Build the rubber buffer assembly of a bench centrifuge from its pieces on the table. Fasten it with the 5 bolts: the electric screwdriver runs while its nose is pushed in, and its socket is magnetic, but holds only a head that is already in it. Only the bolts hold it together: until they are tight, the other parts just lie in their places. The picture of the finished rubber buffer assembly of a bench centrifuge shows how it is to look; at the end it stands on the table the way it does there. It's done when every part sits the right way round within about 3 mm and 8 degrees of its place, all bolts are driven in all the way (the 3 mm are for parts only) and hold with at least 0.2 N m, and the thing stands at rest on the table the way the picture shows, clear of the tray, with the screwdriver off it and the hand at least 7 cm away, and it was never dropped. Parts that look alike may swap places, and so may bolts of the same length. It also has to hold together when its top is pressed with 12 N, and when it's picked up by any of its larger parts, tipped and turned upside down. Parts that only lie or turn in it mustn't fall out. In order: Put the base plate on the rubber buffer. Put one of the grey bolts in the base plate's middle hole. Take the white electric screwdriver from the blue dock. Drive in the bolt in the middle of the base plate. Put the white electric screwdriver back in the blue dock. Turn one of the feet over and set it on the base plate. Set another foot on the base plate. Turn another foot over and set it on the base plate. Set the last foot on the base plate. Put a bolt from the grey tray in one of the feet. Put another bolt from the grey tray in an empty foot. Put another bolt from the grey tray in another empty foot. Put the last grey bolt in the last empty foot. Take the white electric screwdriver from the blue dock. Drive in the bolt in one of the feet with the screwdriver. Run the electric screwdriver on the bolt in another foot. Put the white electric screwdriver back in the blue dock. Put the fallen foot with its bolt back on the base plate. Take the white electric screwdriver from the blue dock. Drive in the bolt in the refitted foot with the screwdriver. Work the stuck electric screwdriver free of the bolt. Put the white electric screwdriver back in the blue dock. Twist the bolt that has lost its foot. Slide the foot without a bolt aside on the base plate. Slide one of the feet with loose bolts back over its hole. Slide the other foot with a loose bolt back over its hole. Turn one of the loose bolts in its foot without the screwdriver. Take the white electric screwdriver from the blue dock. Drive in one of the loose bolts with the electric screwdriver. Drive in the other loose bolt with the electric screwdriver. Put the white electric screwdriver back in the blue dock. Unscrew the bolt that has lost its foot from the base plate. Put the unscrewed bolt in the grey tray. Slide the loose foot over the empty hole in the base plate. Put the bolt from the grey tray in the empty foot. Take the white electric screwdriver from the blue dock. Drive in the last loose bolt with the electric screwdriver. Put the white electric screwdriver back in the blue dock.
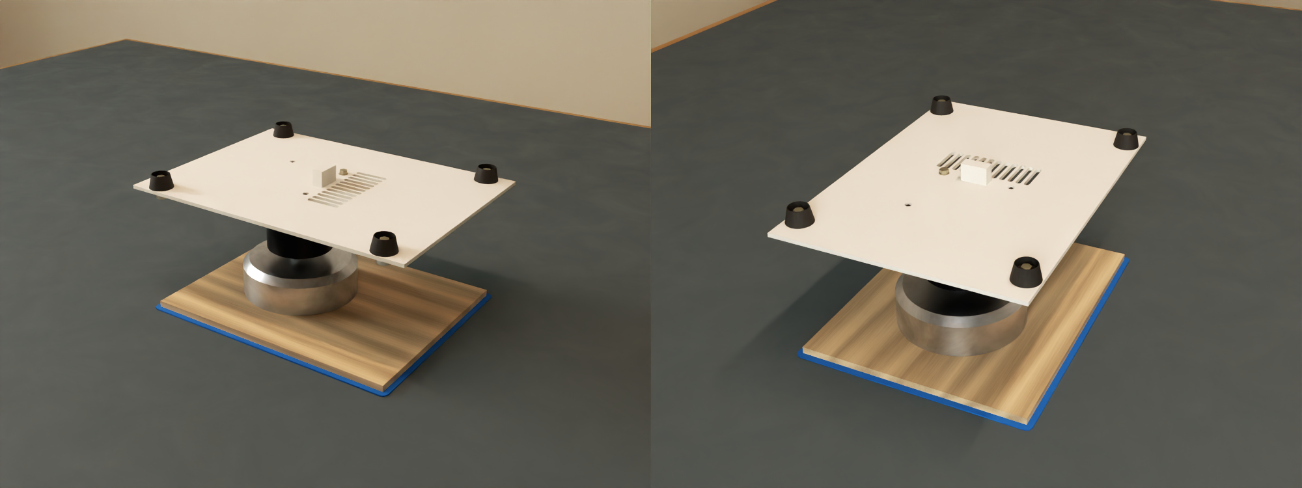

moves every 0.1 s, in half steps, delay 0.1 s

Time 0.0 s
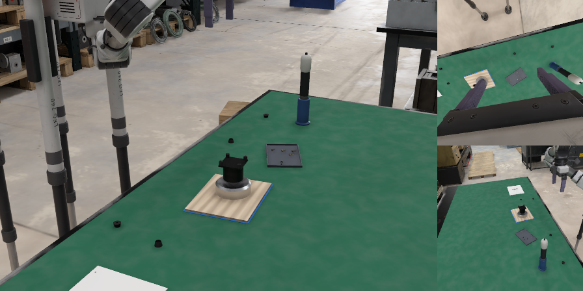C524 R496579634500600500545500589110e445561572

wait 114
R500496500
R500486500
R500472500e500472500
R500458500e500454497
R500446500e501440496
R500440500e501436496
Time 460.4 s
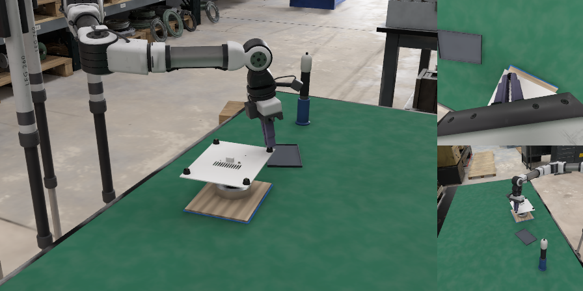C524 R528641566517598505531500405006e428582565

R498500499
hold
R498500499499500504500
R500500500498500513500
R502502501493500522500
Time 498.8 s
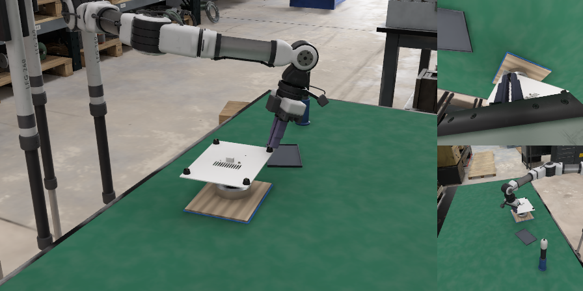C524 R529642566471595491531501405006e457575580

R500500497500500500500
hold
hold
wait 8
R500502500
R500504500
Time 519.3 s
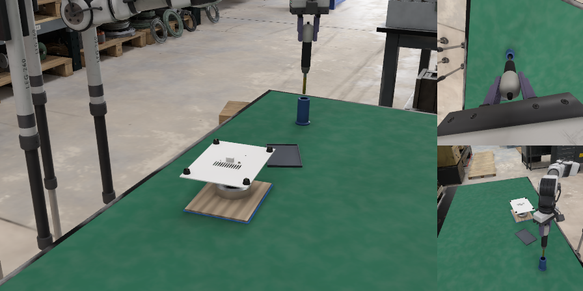C524 R563597674499600500600501506034e486553629

R461444445
R448464423
R439480409
R433490399
R430492400
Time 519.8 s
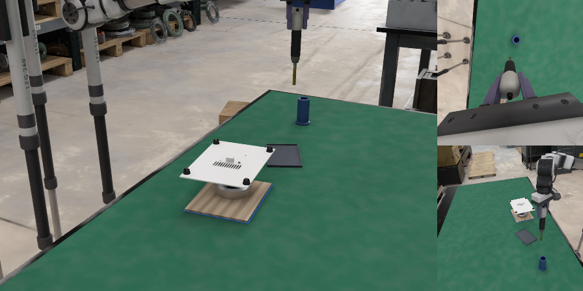C524 R550589655500600500600500506034e475548607

R427494397
R427494395
R427498395
R429500399
R430500400500500500500
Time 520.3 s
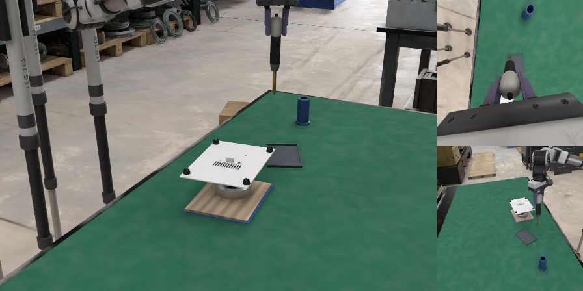C524 R532588630500600500600500506034e456548584

R432498398
R428498396
R424500395
R423500397e397492457
R426500399e398486466
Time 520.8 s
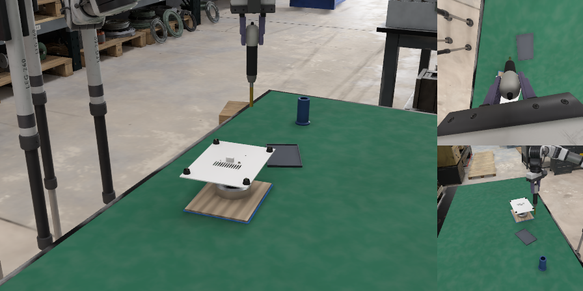C524 R514588604500600500600500506034e432549569

R431500403
R435500403
R440504414
R447504427
R460502450
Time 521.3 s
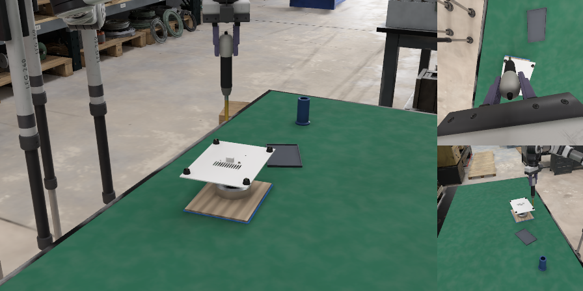C524 R498589582500600500600500506034e412550564

R473500467
R485498484
hold
hold
hold
hold
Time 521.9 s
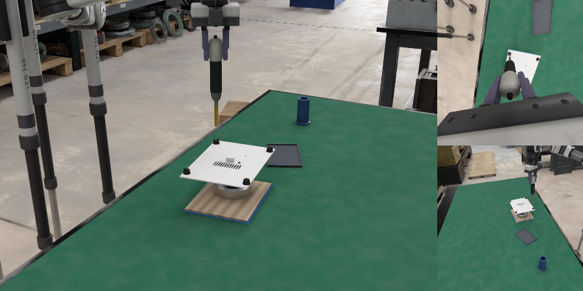C524 R495590577500600500600500506034e407551563

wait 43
R499506502
R498518506
R500530507
R501536508
R501532506
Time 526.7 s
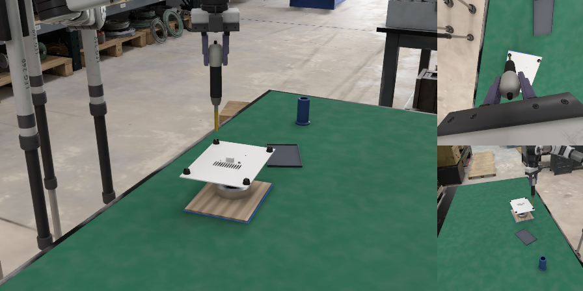C524 R495595578500600500600500506034e407553562

R499522504
hold
R497502500
hold
hold
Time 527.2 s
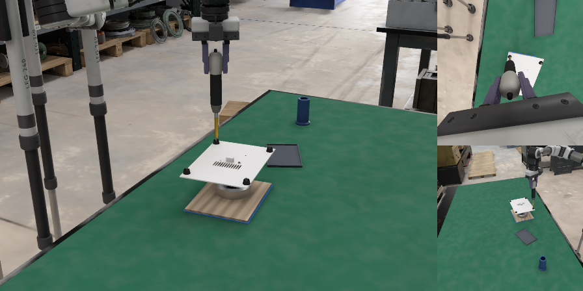C524 R494598579500600500600500506034e407555562

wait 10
R499498502
R499500502
R499502502
hold
R500500500
R500500500
hold
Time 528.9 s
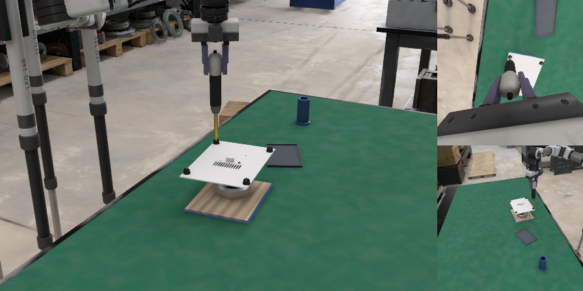C524 R494599579500600500600500506034e407555562

R500500500
hold
R500498497
R501498496
hold
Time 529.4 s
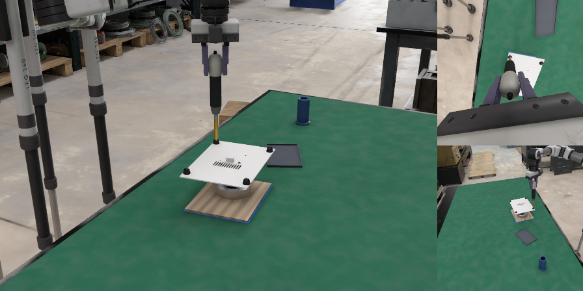C524 R494599579500600500600500506034e406555562

R500500497
hold
R500500497
hold
R501502498
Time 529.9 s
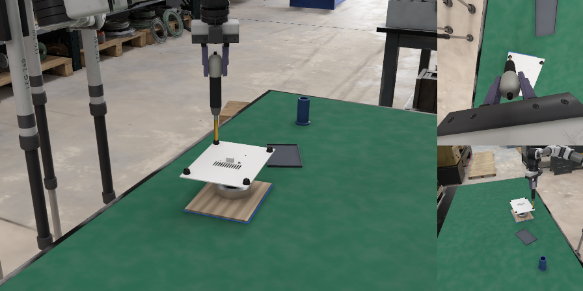C524 R494600578500600500600500506034e406556562

R500504500
R500504500
R500506500
R500506500
hold
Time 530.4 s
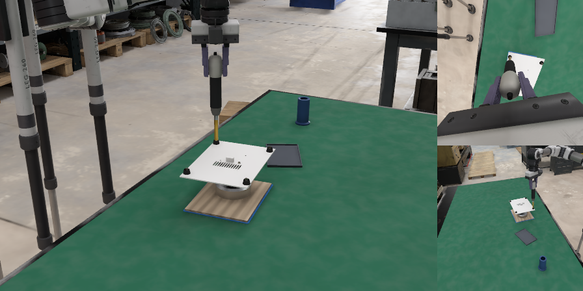C524 R494600578500600500600500506034e406556562

R499504502
hold
R500504503
hold
R500506503
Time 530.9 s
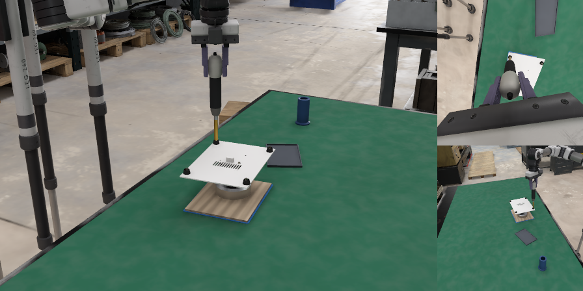C524 R494600579500600500600500506034e407556562

R499506502
R497506500
R497506498
hold
R500506497
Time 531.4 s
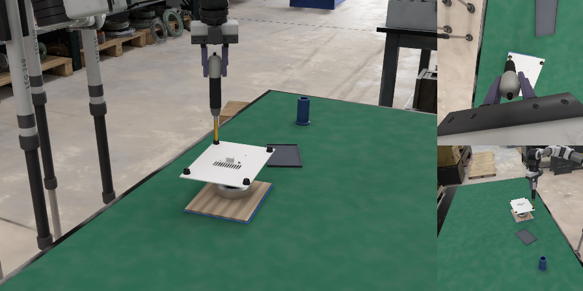C524 R494600579500600500600500506034e406556562

R502504497
R504504498
R504506501
R503506502
R500504503
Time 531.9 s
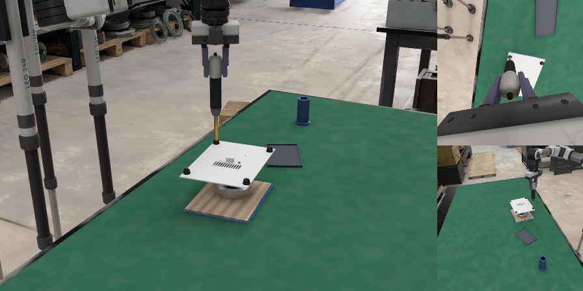C524 R495601578499600500600501506034e407556562

R499504504
hold
R498506503
R497506500
hold
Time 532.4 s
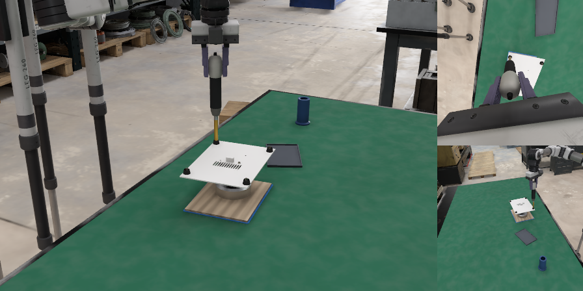C524 R494601579500600499600500506034e406556562

R498506499
R500508500
hold
hold
R500508500
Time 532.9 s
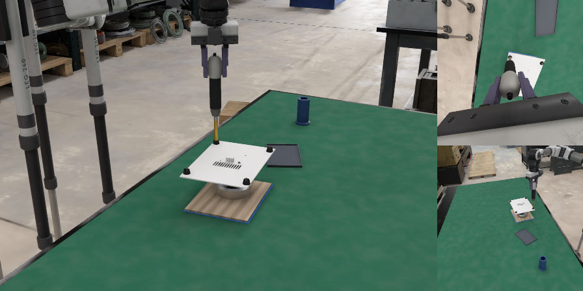C524 R494601579500600499600500506034e406556562

hold
hold
hold
hold
hold
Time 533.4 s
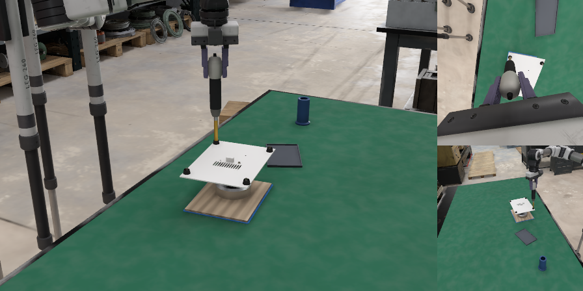C524 R494601579500600500600500506034e406556562

hold
hold
hold
hold
R500508500
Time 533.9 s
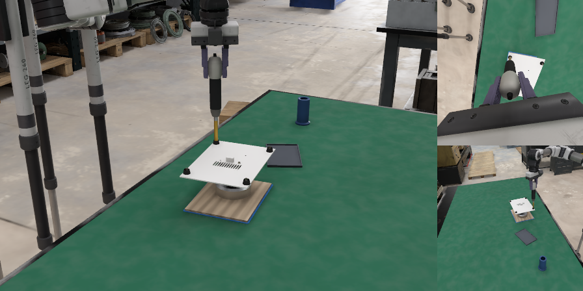C524 R494601579500600500600500506034e406556562

hold
R500508500
hold
R502508501
hold
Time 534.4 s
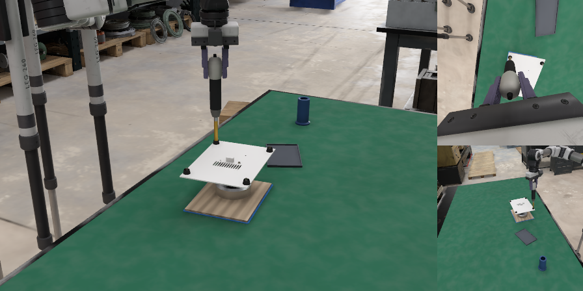C524 R494601579500600500600500506034e406556562

hold
R499508502
hold
R500508500
hold
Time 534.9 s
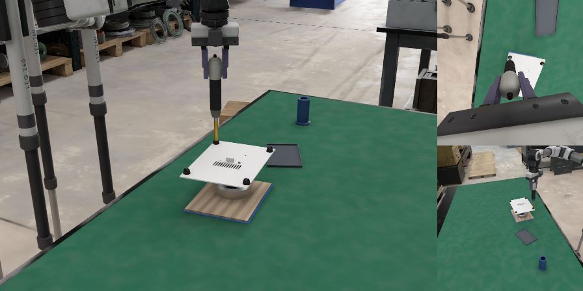C524 R494602579500600499600500506034e406556562

hold
R500508500
hold
R499508502
hold
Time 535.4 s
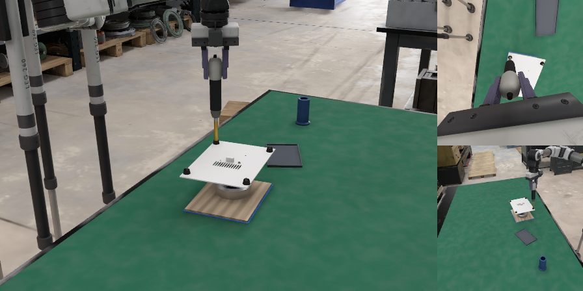C524 R494602579500600500600500506034e406556562

hold
hold
hold
hold
hold
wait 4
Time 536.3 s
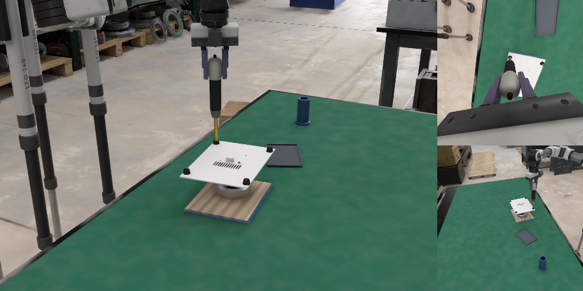C524 R494602579500600499600500506034e406556562

hold
hold
hold
hold
hold
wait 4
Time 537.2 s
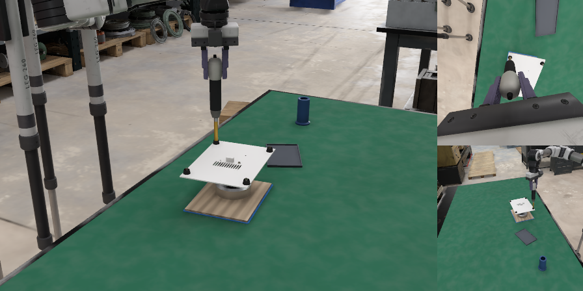C524 R494602579500600499600500506034e406556562

hold
hold
hold
hold
hold
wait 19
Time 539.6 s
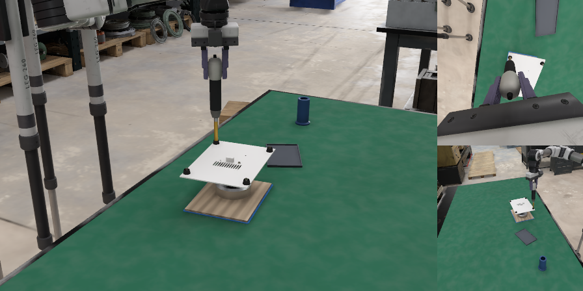C524 R494602579500600499600500506034e406556562

hold
hold
hold
hold
hold
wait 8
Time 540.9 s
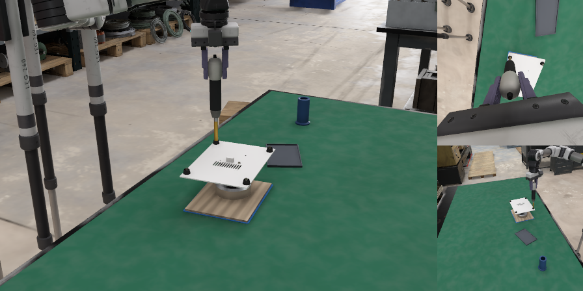C524 R494602579500600499600500506034e406556562

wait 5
R500504500
R500498500
R502492501
R510482497500502500500
R522468491500506500500
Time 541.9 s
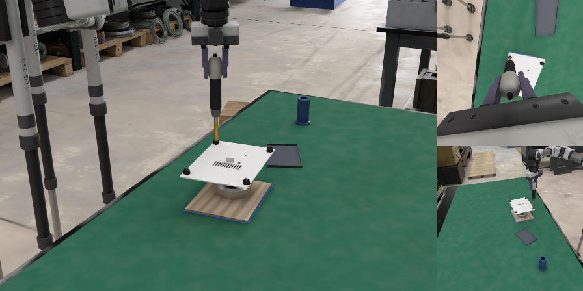C524 R495601579499600500600501505034e407556562

R544454481498514499500
R562454474498520499500
R583460463500528500500
R597470455500532500500
R599482455498532499500
